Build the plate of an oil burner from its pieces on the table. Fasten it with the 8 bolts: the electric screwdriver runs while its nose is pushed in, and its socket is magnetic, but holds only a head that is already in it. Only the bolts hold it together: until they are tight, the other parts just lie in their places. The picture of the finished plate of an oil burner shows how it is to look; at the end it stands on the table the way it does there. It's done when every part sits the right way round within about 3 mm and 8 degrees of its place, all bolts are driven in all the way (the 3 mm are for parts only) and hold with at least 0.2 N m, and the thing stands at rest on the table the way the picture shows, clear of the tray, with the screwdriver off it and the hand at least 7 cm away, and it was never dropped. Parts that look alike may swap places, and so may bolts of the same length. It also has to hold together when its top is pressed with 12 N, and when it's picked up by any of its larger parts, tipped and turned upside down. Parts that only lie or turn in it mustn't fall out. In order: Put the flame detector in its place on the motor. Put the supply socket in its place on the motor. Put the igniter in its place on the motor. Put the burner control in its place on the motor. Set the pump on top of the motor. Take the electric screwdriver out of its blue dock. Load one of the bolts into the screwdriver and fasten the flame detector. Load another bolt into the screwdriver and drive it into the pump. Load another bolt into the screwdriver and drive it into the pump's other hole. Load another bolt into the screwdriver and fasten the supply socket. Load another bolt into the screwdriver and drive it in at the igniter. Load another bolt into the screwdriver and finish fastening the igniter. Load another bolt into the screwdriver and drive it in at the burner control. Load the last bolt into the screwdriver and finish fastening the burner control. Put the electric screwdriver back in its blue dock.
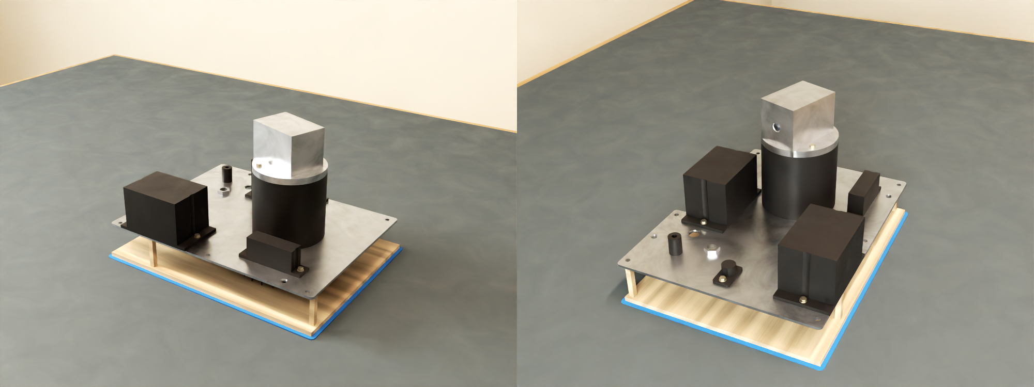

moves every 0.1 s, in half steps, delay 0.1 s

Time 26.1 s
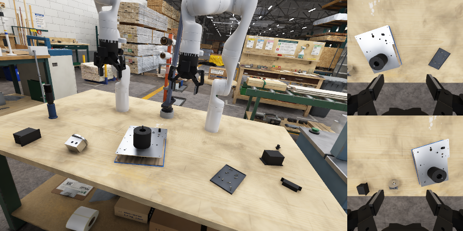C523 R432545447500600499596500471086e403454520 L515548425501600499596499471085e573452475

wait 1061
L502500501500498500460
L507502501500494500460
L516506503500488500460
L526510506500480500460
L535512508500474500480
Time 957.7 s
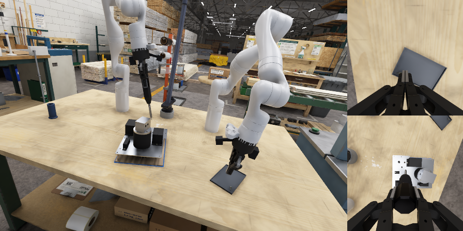C523 R468549455516598494507493401034e412452525 L564609377491600504529499596000e588476431

R444484557502468520500 L515520481494502482500
R449496547503470518500 L509522489496500489500
R463514530503474515500 L505522497498500493500
R476534514504478514500 L498516499
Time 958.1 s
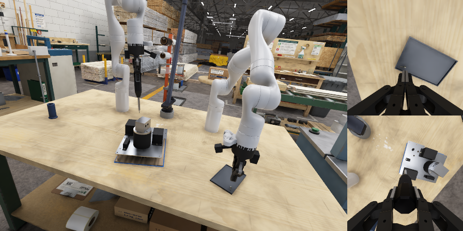C523 R458548465504600497530496405034e413451533 L567614374500600501529499596000e582478428

R492558501504484511500
R498572496502488507500 L500502500
R499568494
R499554494
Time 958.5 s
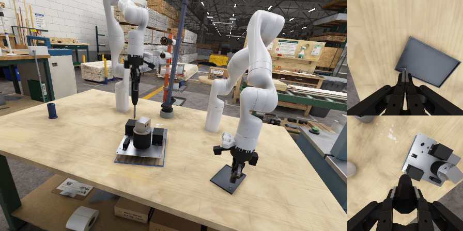C523 R456562464499600500539500408034e413452524 L566615374501600501529499596000e582478428

R501536496
R501520496
hold
hold
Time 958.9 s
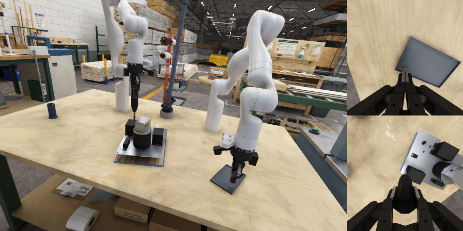C523 R456568464499600500539500408034e413453520 L566615374501600500529499596000e582478428

hold
hold
hold
hold
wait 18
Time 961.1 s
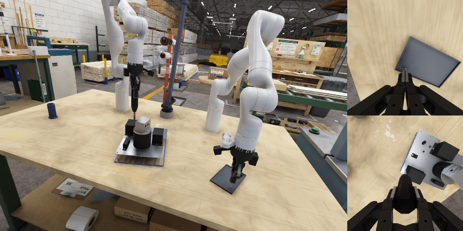C523 R456568464499600499539500408034e413453520 L566615374501600500529499596000e582478428

hold
hold
hold
hold
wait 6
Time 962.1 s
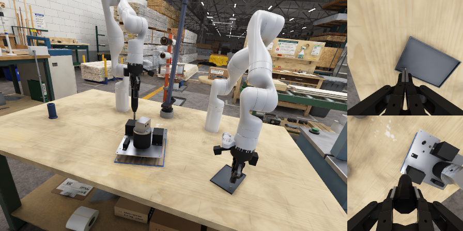C523 R456568464499600499539500408034e413453520 L566615374501600500529499596000e582478428

hold
hold
hold
hold
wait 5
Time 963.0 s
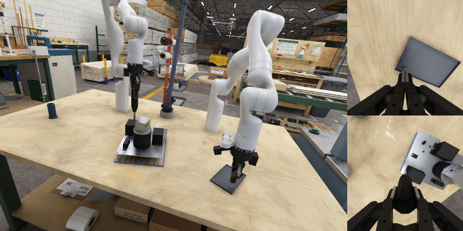C523 R456568464499600499539500408034e413453520 L566615374501600500529499596000e582478428

hold
hold
hold
hold
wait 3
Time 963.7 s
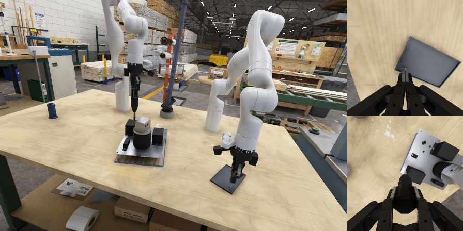C523 R456568464499600499539500408034e413453520 L566615374501600500529499596000e582478428

hold
hold
hold
hold
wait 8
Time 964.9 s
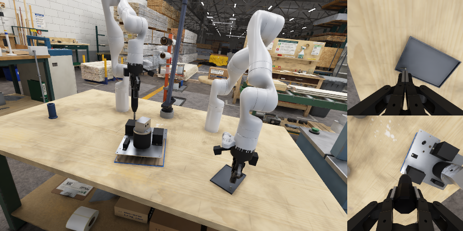C523 R456568464499600499539500408034e413453520 L566615374501600500529499596000e582478428

hold
hold
hold
hold
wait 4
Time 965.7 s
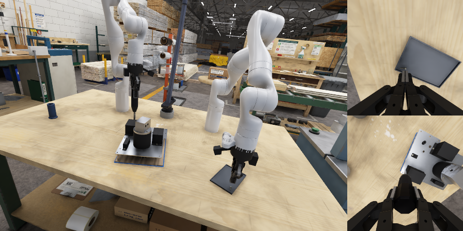C523 R456568464499600499539500408034e413453520 L566615374501600500529499596000e582478428

hold
hold
hold
hold
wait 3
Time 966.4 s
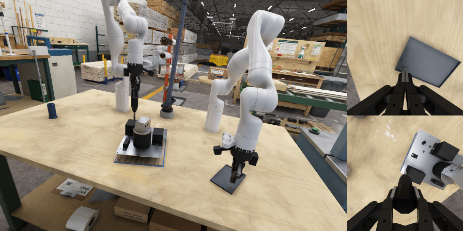C523 R456568464499600499539500408034e413453520 L566615374501600500529499596000e582478428

hold
hold
hold
hold
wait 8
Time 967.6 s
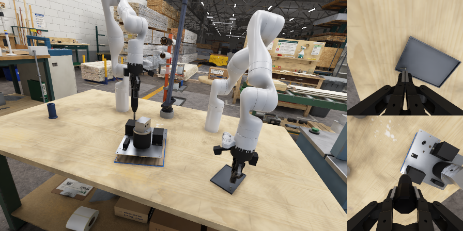C523 R456568464499600499539500408034e413453520 L566615374501600500529499596000e582478428

hold
hold
hold
hold
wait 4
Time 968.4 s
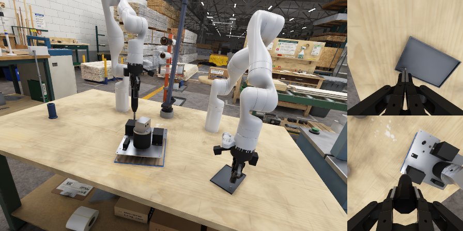C523 R456568464499600499539500408034e413453520 L566615374501600500529499596000e582478428

hold
hold
hold
hold
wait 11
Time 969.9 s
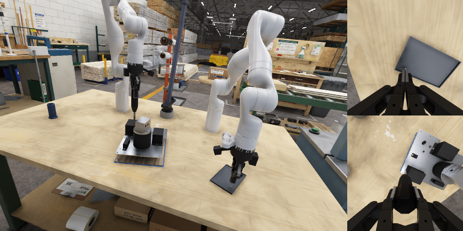C523 R456568464499600499539500408034e413453520 L566615374501600500529499596000e582478428

hold
hold
hold
hold
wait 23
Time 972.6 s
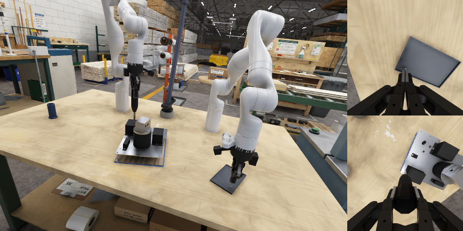C523 R456568464499600499539500408034e413453520 L566615374501600500529499596000e582478428

hold
hold
hold
hold
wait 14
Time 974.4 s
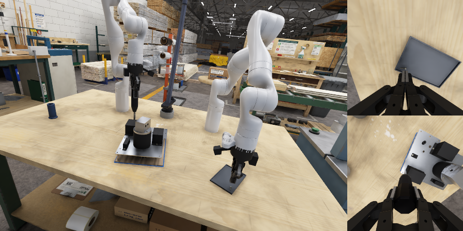C523 R456568464499600499539500408034e413453520 L566615374501600500529499596000e582478428

hold
hold
hold
hold
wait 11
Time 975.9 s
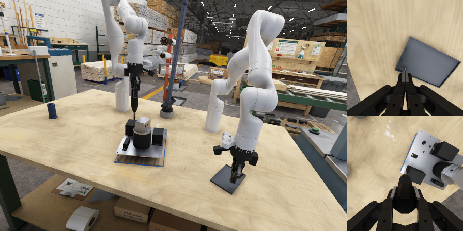C523 R456568464499600499539500408034e413453520 L566615374501600500529499596000e582478428

hold
hold
hold
hold
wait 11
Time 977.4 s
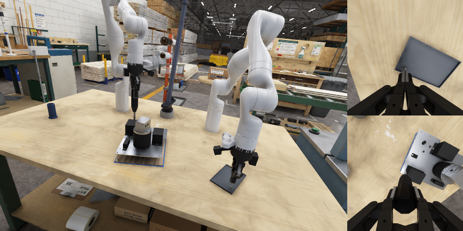C523 R456568464499600499539500408034e413453520 L566615374501600500529499596000e582478428

hold
hold
hold
hold
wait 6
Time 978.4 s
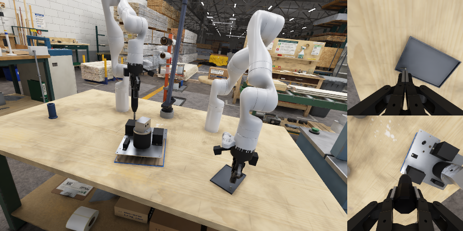C523 R456568464499600499539500408034e413453520 L566615374501600500529499596000e582478428

hold
hold
hold
hold
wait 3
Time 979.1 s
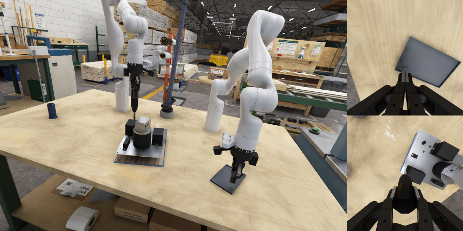C523 R456568464499600499539500408034e413453520 L566615374501600500529499596000e582478428

hold
hold
hold
hold
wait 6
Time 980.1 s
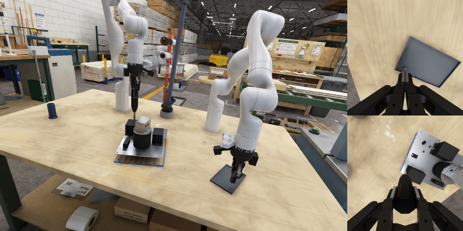C523 R456568464499600499539500408034e413453520 L566615374501600500529499596000e582478428

hold
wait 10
L500502500
R500498497 L501504498
R499500494 L501508498
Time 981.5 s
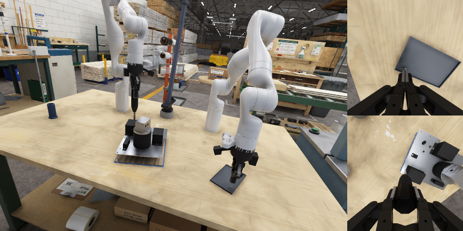C523 R456568464499600499539500408034e413453520 L566615374501600500529499596000e582478427

R499500494 L500514497
R499500494 L500518497
L500518497
R500500497 L503514497
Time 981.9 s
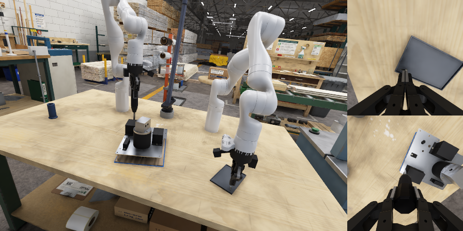C523 R456568462499600499539500408034e412454519 L566618374501600501529499596000e582480425

L503514497
R500502500 L503512497
R500502500 L500508497
R500502500 L500504500
